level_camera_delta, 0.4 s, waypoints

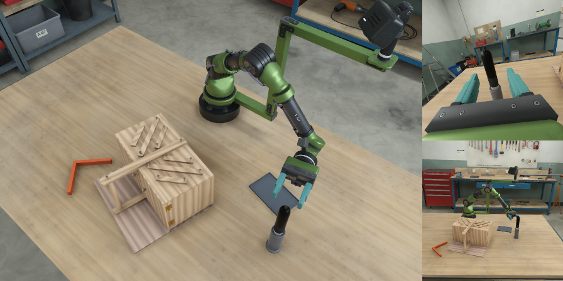R 207 812 493, -48 1 -88, -88 4 48, 62. Camera 1745, 0 76 65, 100 0 0

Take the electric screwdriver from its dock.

R505523499501498504500
